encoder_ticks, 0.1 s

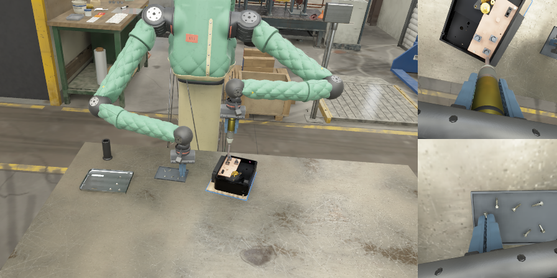R joints 41 29 -68 103 -132 93 58, 649 -30 15, 0 0 -100, 12 -99 0, 2. L joints 57 53 -72 130 68 -95 73, 559 183 218, 0 0 -100, 0 -100 0, 34. Torso joints 795. Base. Camera 2036 102 1041, -86 -1 -51, -4 100 5
2516,2375,1269,3221,544,3109,2707,2,2692,2646,1227,3530,2822,966,2881,34,795,0,0,2048

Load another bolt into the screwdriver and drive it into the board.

2516,2375,1269,3221,544,3109,2707,0,2690,2646,1226,3528,2821,967,2880,1,795,0,0,2048
